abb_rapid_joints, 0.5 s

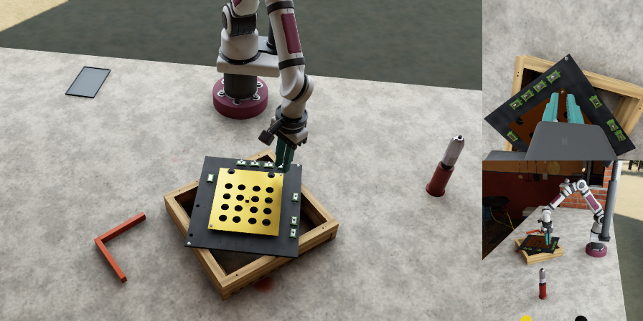R joints -25 30 104 -19 57 -127, 356 156 119, -2 -6 -100, 65 76 -6, 13. Camera 1135 169 966, -67 -10 -73, -15 99 0
MoveAbsJ [-25.3,30.3,103.6,-18.7,56.6,-127.2], vmax, fine, tool0;
g_MoveTo 12.9;

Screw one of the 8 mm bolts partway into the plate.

MoveAbsJ [-23.4,30.4,106.8,-12.7,49.7,-130.3], vmax, fine, tool0;
